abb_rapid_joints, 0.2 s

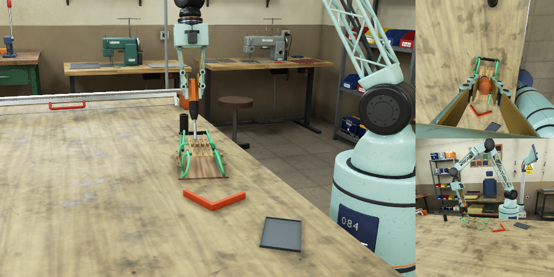R joints 79 27 103 9 59 40, 211 -644 241, 10 18 -98, -83 56 2, 33. Torso joints 9. Base. Camera 1208 527 547, -64 -70 -30, -74 67 1
MoveAbsJ [78.7,26.7,102.9,9.2,59.5,39.9], vmax, fine, tool0;
g_MoveTo 32.7;
Set_torso [9.4];
Set_base [0.0,0.0,0.0];

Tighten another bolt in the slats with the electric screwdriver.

MoveAbsJ [78.0,25.8,104.0,8.7,58.2,40.8], vmax, fine, tool0;
g_MoveTo 0.3;
